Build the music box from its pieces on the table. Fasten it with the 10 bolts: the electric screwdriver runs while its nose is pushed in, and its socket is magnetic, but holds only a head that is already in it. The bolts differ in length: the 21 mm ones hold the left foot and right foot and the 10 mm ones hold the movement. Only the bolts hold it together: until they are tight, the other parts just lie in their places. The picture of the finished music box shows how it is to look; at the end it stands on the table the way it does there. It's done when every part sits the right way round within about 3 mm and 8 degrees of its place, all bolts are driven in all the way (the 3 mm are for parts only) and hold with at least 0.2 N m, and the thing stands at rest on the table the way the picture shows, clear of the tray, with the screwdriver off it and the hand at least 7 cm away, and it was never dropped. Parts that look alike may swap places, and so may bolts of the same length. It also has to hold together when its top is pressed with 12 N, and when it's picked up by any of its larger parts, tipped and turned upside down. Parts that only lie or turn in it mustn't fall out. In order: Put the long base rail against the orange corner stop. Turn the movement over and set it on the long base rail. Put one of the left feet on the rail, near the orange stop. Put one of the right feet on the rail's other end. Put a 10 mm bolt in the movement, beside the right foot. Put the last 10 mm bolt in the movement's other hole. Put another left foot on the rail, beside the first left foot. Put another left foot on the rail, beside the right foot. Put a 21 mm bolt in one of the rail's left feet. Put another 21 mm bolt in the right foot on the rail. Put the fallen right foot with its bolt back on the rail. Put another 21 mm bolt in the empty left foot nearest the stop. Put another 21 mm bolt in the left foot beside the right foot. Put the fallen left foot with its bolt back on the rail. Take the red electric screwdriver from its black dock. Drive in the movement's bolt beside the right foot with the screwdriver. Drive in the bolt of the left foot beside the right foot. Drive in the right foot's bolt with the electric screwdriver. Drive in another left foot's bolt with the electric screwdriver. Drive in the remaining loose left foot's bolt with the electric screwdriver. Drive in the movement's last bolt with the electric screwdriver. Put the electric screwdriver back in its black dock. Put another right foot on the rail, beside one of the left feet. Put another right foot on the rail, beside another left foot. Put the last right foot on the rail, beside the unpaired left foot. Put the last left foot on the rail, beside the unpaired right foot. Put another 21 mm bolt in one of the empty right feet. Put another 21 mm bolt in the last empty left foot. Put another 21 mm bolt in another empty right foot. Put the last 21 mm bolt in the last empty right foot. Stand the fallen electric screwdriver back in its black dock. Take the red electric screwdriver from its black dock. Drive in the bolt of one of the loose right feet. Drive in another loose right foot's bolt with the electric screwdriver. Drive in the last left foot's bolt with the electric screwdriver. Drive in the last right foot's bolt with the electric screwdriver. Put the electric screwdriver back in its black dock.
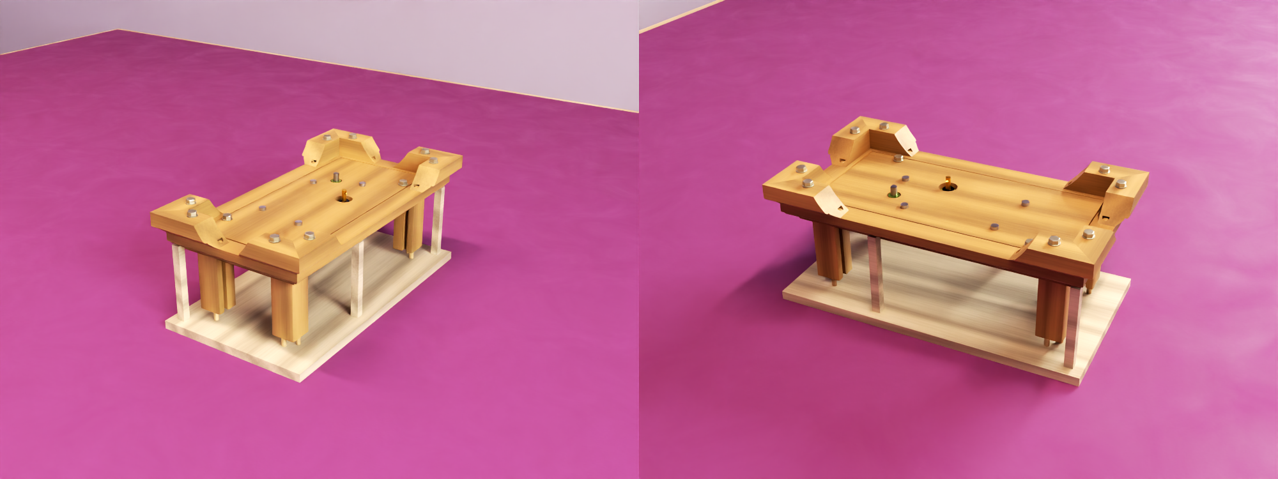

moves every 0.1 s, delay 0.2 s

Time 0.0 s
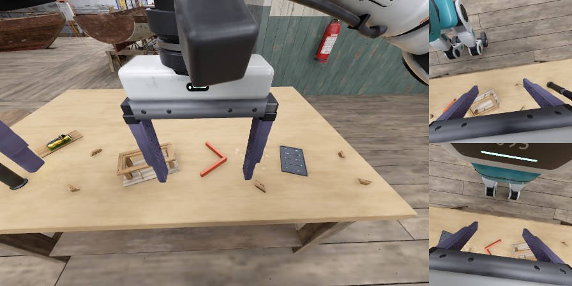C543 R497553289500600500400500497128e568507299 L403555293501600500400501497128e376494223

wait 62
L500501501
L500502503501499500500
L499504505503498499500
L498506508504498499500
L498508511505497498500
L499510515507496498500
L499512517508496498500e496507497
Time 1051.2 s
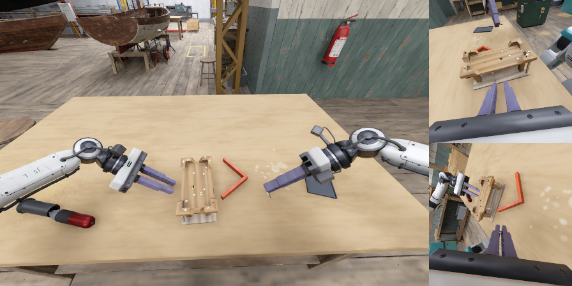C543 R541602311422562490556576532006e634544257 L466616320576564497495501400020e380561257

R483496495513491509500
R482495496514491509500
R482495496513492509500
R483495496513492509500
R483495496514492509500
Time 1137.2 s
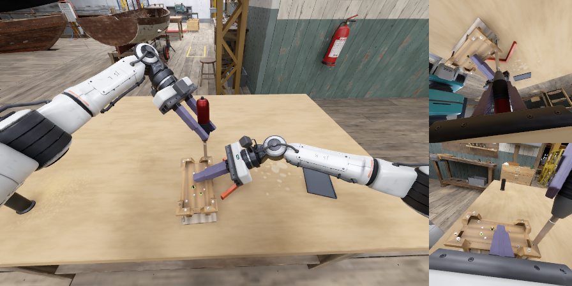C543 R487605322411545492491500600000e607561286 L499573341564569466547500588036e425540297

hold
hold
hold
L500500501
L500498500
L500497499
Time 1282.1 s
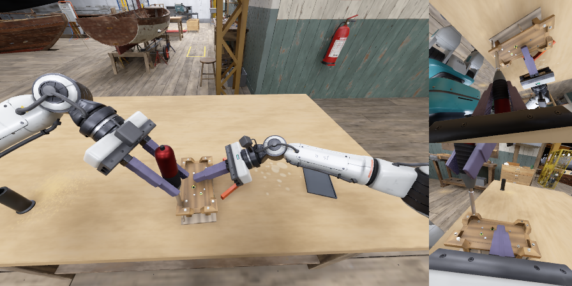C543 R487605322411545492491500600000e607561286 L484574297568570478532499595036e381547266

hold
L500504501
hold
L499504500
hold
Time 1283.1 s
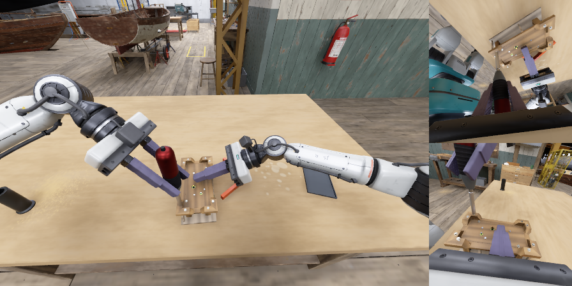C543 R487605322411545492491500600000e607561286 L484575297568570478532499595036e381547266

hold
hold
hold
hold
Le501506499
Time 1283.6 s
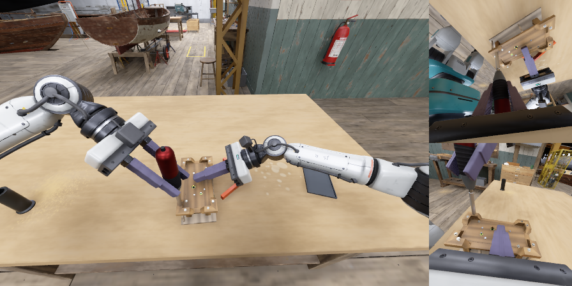C543 R487605322411545492491500600000e607561286 L484575297568570478532499595036e381547266

hold
L499505501
L499506501
hold
L500505501
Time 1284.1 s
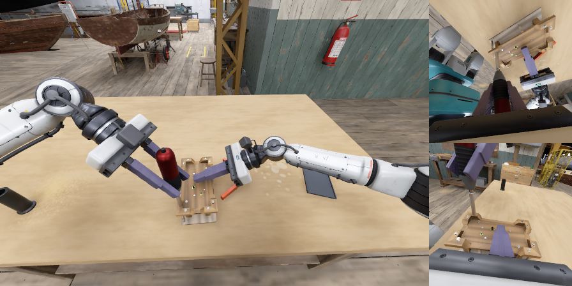C543 R487606322411545492491500600000e607562286 L484576297568570478532499595036e382549266

hold
L500506500
hold
hold
L499506501
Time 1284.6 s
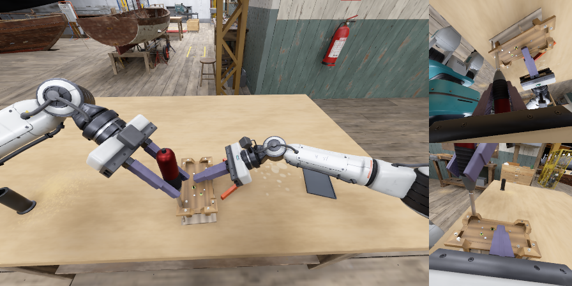C543 R487606322411545492491500600000e607562286 L484576297568570478532499595036e382549266

hold
hold
L500506501
hold
hold
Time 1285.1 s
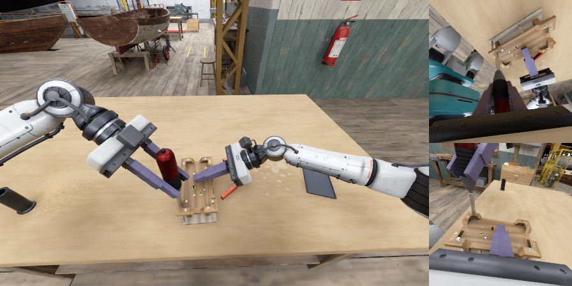C543 R487606322411545492491500600000e607562286 L484576297568570478532499595036e382550266

hold
L500506500
hold
hold
L499506501
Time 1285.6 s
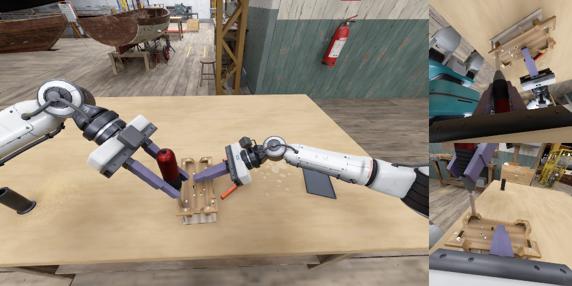C543 R487606322411545492491500600000e607562286 L484576297568570478532499595036e382549266

hold
hold
hold
hold
hold
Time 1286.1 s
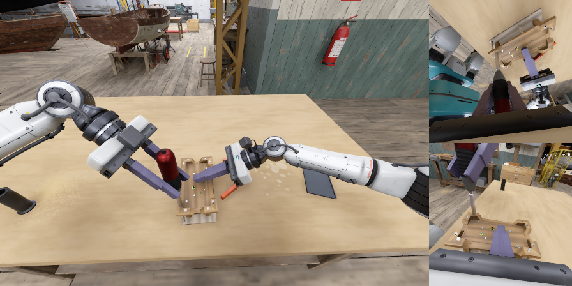C543 R487606322411545492491500600000e607562286 L484577297568570478531499595036e381550266

hold
hold
hold
hold
Le502509500
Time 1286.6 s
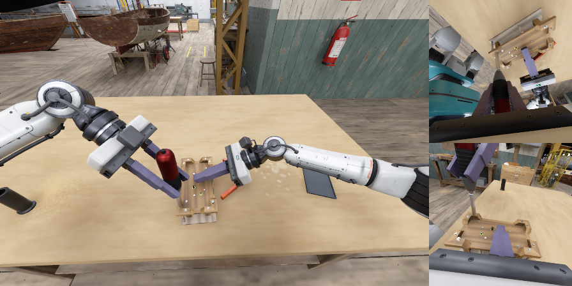C543 R487606322411545492491500600000e607562286 L484577297568570478532499595036e382550266

hold
hold
hold
hold
hold
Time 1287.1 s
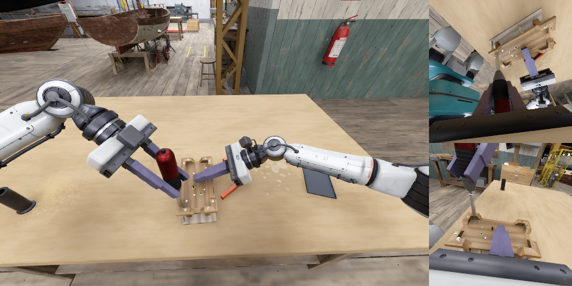C543 R487606322411545492491500600000e607562286 L484576297568570478532499595036e382551266

hold
hold
hold
hold
hold
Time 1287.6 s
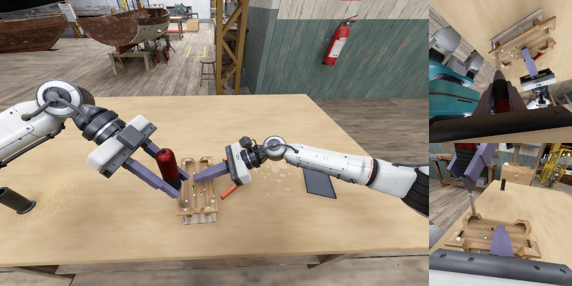C543 R487606322411545492491500600000e607562286 L484576297568570478532499595036e382551266

hold
hold
hold
hold
hold
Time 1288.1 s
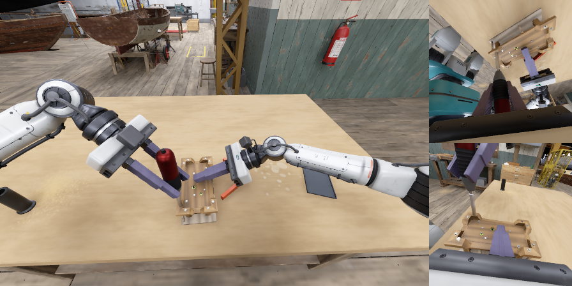C543 R487606322411545492491500600000e607562286 L484576297568570478532499595036e382551266

hold
hold
hold
hold
hold
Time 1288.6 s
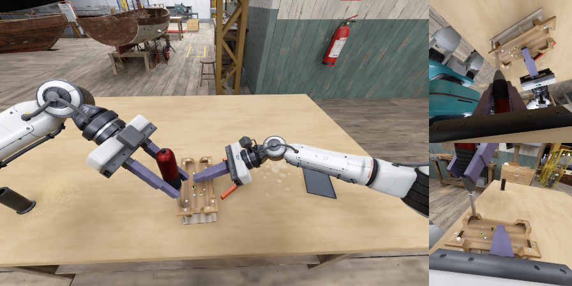C543 R487606322411545492491500600000e607562286 L484576297568570478532499595036e382551266

hold
hold
hold
hold
hold
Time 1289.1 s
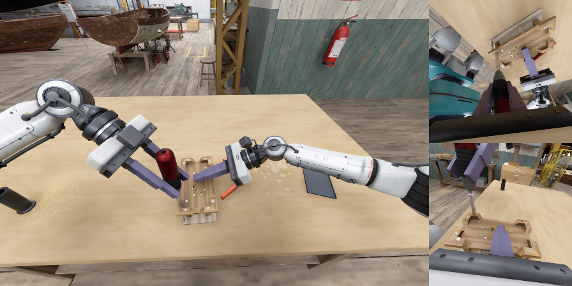C543 R487606322411545492491500600000e607562286 L484576297568570478532499595036e382551266

hold
hold
hold
hold
hold
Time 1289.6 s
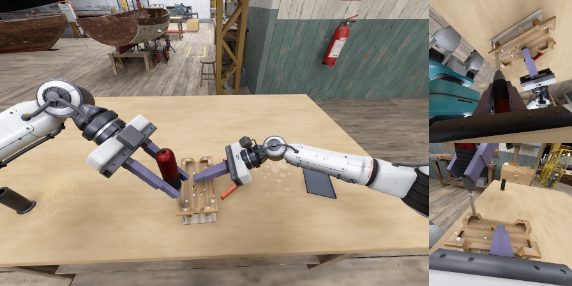C543 R487606322411545492491500600000e607562286 L484576297568570478532499595036e382551266

hold
hold
hold
hold
hold
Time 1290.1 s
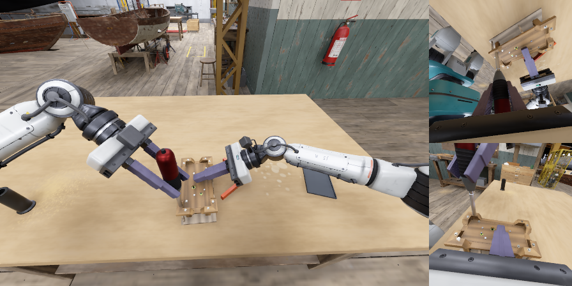C543 R487606322411545492491500600000e607562286 L484576297568570478532499595036e382551266

hold
hold
hold
hold
hold
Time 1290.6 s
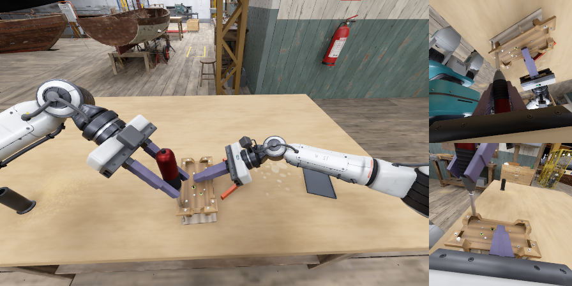C543 R487606322411545492491500600000e607562286 L484576297568570478532499595036e382551266

hold
hold
hold
hold
hold
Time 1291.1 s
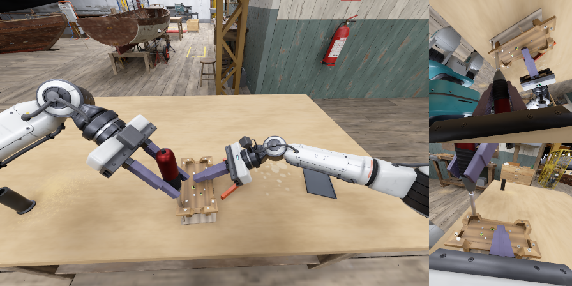C543 R487606322411545492491500600000e607562286 L484576297568570478532499595036e382551266

hold
hold
hold
hold
hold
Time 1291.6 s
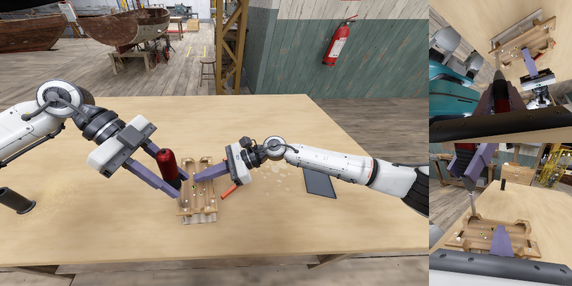C543 R487606322411545492491500600000e607562286 L484576297568570478532499595036e382551266

hold
hold
hold
hold
hold
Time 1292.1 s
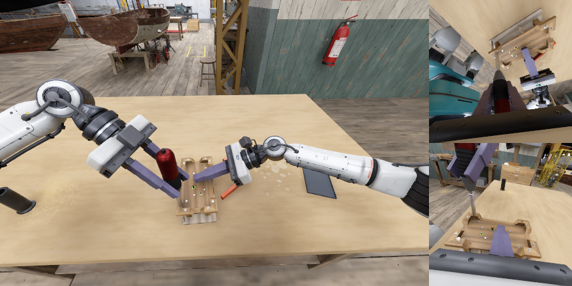C543 R487606322411545492491500600000e607562286 L484576297568570478532499595036e382551266

hold
hold
hold
hold
hold
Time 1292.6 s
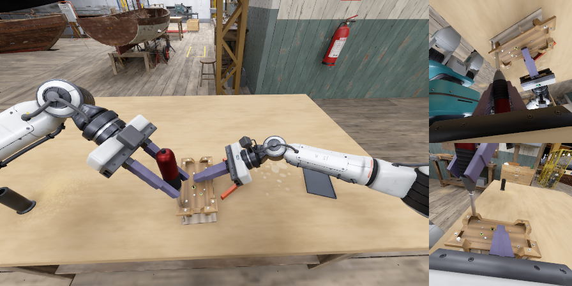C543 R487606322411545492491500600000e607562286 L484576297568570478532499595036e382551266

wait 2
L500505501
L500502501
L500498501
L500495500
L500494501
L500491501
L500488501
L501492500
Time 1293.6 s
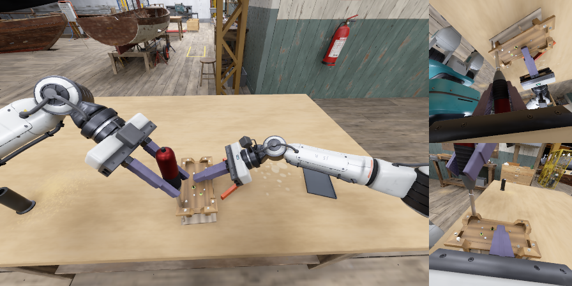C543 R487605322411545491491500600000e607561285 L484574297568570478532499595036e383550267

L505494500
L513494501
L522495503
L530497503
L535499503
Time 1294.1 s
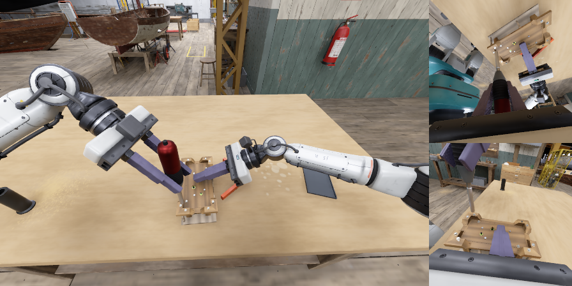C543 R487606322411545492491500600000e607561285 L488570297568570478532499595036e386549272

L534500504
L529500504
L519500502
L510500501
L504500501
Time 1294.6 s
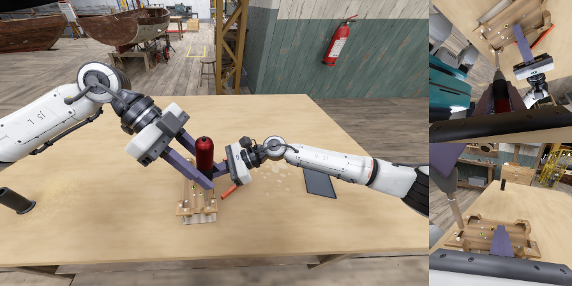C543 R487606322411545492491500600000e607561285 L505570299567570478532499595036e397549282

hold
hold
hold
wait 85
L500501501
L501503501
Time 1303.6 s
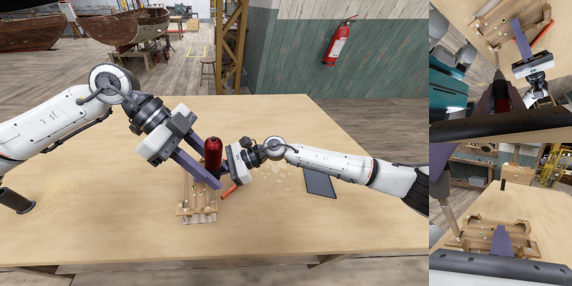C543 R487606322411545492491500600000e607562285 L507571299568570478532499595036e398550282

L501504500
hold
L499501500
L499501501
L500502501
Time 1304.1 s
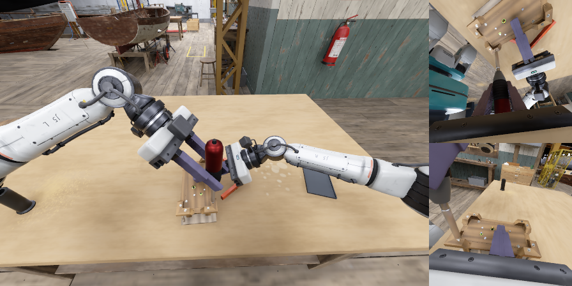C543 R487606322411545492491500600000e607562285 L507572299568570478532499595036e398550282

hold
L500501500
L500501500
hold
hold
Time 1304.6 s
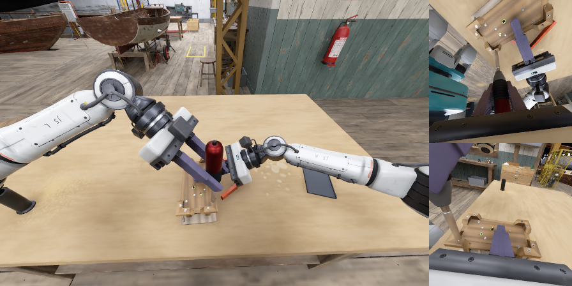C543 R487606322411545492491500600000e607561285 L507573299568570478532499595036e398551282

hold
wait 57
L499501500500503500500
L499501499500509500500
L499501498500514500500
L499501497500516500500
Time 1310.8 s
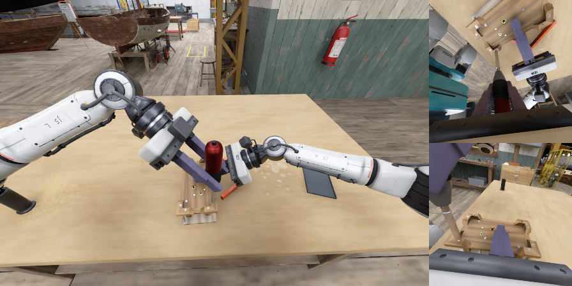C543 R487606322411545492491500600000e607562286 L507573299567570475536499593036e399551283

L499501497500516500500
L498501498500516500500
L498501498500516500500
L498501498500516500500
L499501498501513501500
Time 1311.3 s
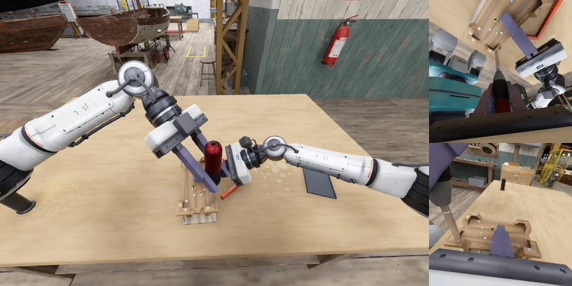C543 R487606322411545492491500600000e607561286 L506573297557569456562499579036e409551289

hold
L500501500500501500500
hold
hold
hold
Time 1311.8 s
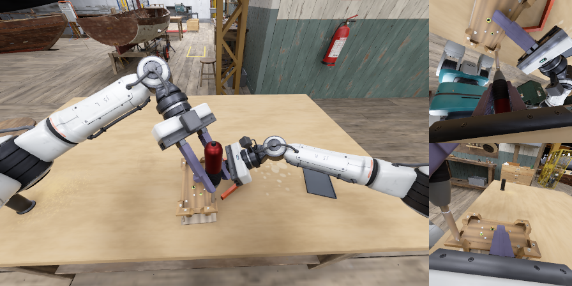C543 R487606322411545492491500600000e607561286 L505573297550570448573499568036e413550291

hold
hold
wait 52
L500501501500499500500
L500501502500494500500
L501501503500488500500
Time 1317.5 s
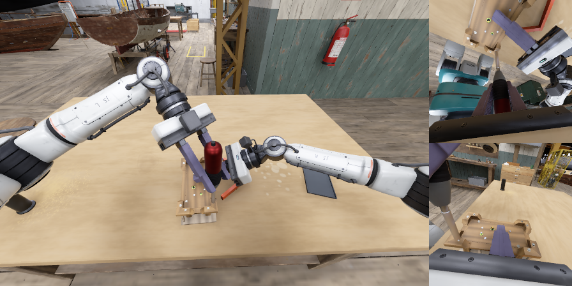C543 R487606322411545492491500600000e607562286 L505573297550570448573499569036e413550291

L502500503500485500500
L502500503500484500500
L501501504500484500500
L501501504500484500500
L501500504500484500500
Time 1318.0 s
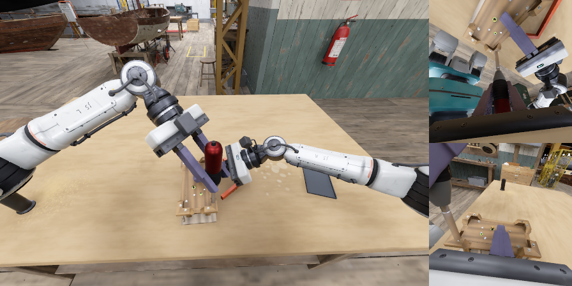C543 R487606322411545492491500600000e607562286 L506573298561570462554499584036e403551286

L501500504500484501500
L501501504500485500500
L500501503500486500500
L500501502500490500500
hold
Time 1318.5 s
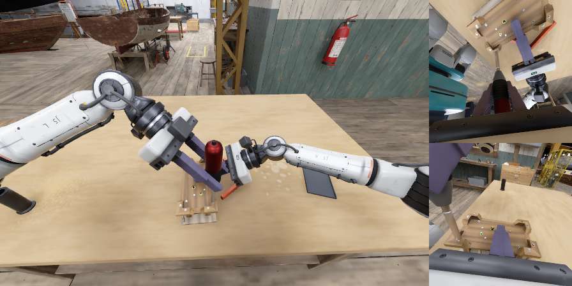C543 R487606322411545492491500600000e607562286 L507573300569570482526499597036e395550280

hold
hold
hold
hold
hold
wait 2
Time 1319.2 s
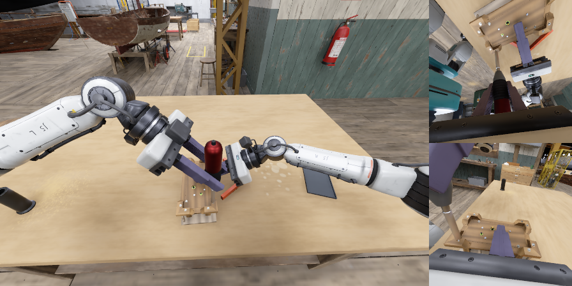C543 R487606322411545492491500600000e607562286 L507573300570570486520499598036e394550280

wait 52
L499499501
L499498501
L500497501
L501497500
hold
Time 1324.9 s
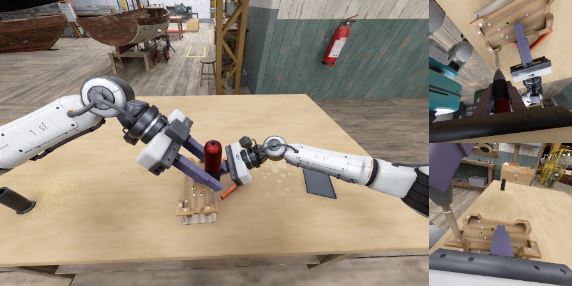C543 R487606322411545492491500600000e607562285 L507573300570570486520499598036e394550280

hold
L500499500
L499501500
L499502500
L500502500
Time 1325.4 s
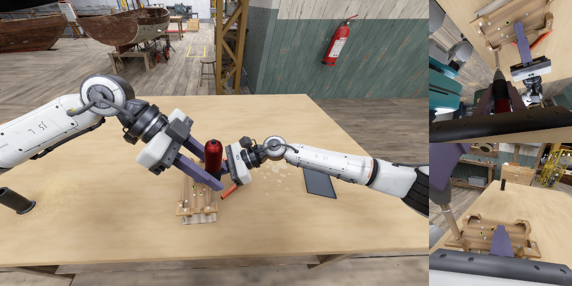C543 R487606322411545492491500600000e607561285 L507573300570570486520499598036e394550280

hold
hold
hold
hold
hold
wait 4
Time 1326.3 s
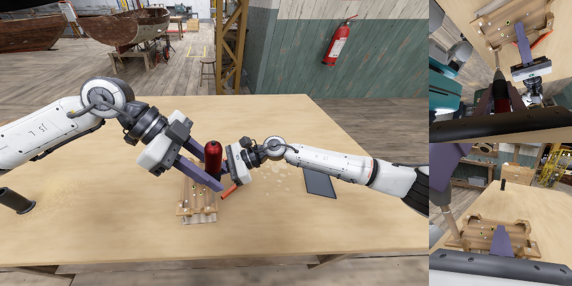C543 R487606322411545492491500600000e607562286 L507573300571570486520499598036e394550280

hold
hold
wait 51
L500498501
L500497501
hold
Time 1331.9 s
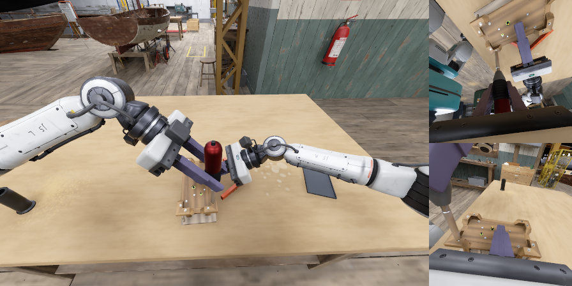C543 R487606322411545492491500600000e607562286 L507573300570570486520499598036e394550280

L501497500
hold
L501499500
L500501501
L500502501
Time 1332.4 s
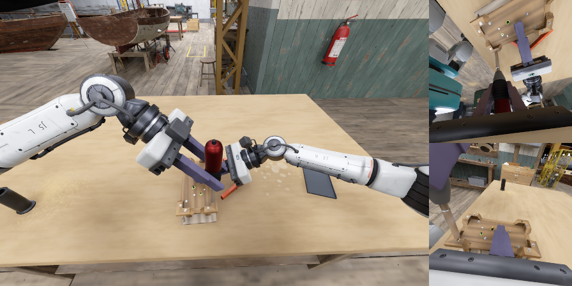C543 R487606322411545492491500600000e607561285 L507572299570570486520499598036e395549280

L500502501
L500502500
hold
L499501500
hold
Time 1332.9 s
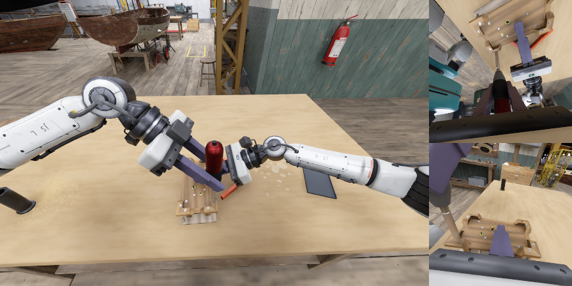C543 R487606322411545492491500600000e607562285 L507573300571570486520499598036e395550280

hold
hold
hold
hold
hold
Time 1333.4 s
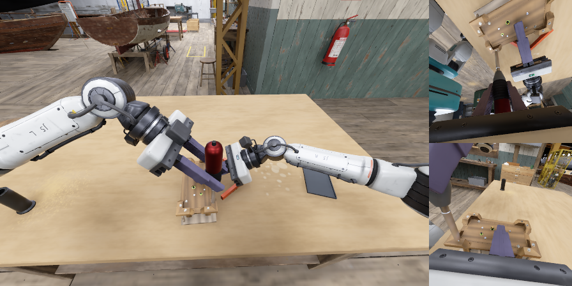C543 R487606322411545492491500600000e607562286 L507573300571570486520499598036e394550280

hold
hold
hold
hold
hold
